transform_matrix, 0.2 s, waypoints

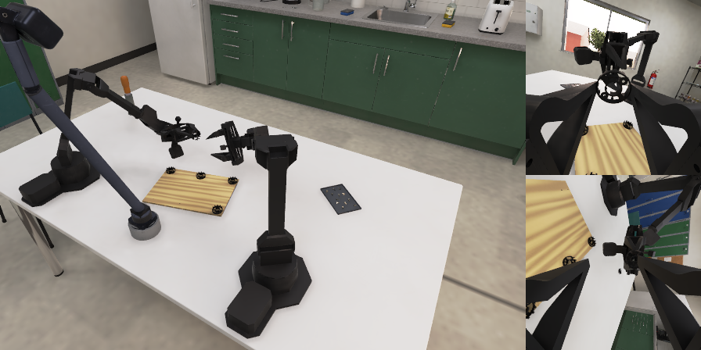R 301 -71 957, -12 92 -36, 16 38 91, 56. L 326 32 955, -9 -98 18, -98 12 19, 37. Camera -491 -757 1633, 68 40 -62, 52 -86 0
right matrix: -0.981 0.156 -0.118 0.301 -0.051 0.380 0.924 -0.071 0.189 0.912 -0.365 0.957; gripper: 0.056
left matrix: 0.203 -0.975 -0.087 0.326 0.155 0.120 -0.981 0.032 0.967 0.186 0.175 0.955; gripper: 0.037

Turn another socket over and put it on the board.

right matrix: -0.972 0.227 -0.056 0.319 0.018 0.312 0.950 -0.069 0.233 0.923 -0.307 0.971
left matrix: 0.251 -0.967 -0.038 0.323 0.219 0.095 -0.971 0.016 0.943 0.235 0.236 0.956; gripper: 0.033
